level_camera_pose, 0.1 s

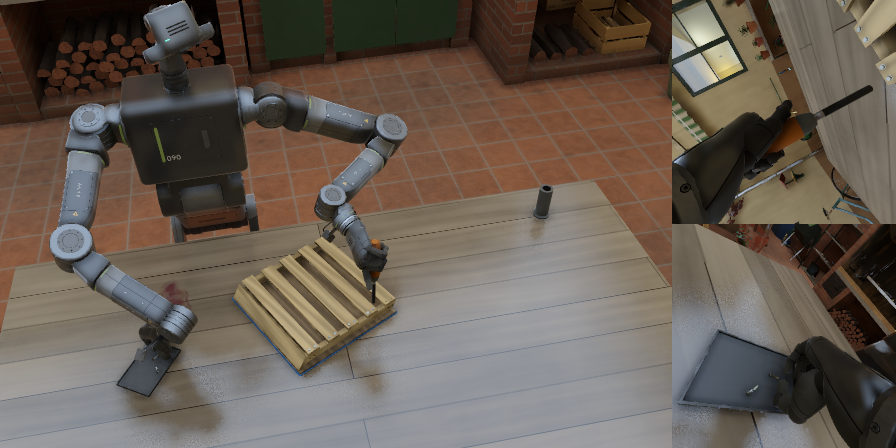R -511 1403 1042, -4 100 3, -77 -5 63, 3, tips 17 34 107, 18 60 108, 6 44 74, -10 40 66, -21 39 59. L 93 1188 1122, 93 32 -19, 22 -8 97, 0, tips 65 -96 78, 21 -30 71, 6 -28 60, -11 -27 53, -28 -38 67. Base. Camera 1415, -3 68 73, 100 4 0
R372851510496600503423495563003t500500500i500500500m500500500r500500500l500500500 L523797530593532481522492597000t500500500i500500500m500500500r500500500l500500500 B500500500

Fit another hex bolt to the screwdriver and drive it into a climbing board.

R371853509495600503420494560003m500500499 Lt499501502i500501496m500498499r500499497l500500498
